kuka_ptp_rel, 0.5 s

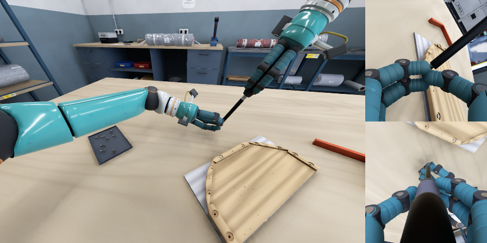R joints 74 45 -53 76 97 -83 -114, 531 -101 190, -6 43 -90, -91 34 22, 19, tips 0 -17 144, 12 19 146, -12 18 146. L joints 46 20 -33 57 111 -60 53, 516 -40 63, 3 -95 -31, -62 -26 74, 0, tips 0 5 129, 12 -4 131, -12 -3 130. Torso joints 486. Base. Head 12 36. Camera 194 18 298, 79 16 -59, 20 -98 0

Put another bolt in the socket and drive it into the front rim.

R: PTP_REL {A1 0.79, A2 0.43, A3 -1.42, A4 -0.96, A5 2.05, A6 0.28, A7 32.73}
R: GRIP(4.1)
L: PTP_REL {A1 0.06, A2 0.16, A3 0.00, A4 0.40, A5 -0.07, A6 0.10, A7 0.24}
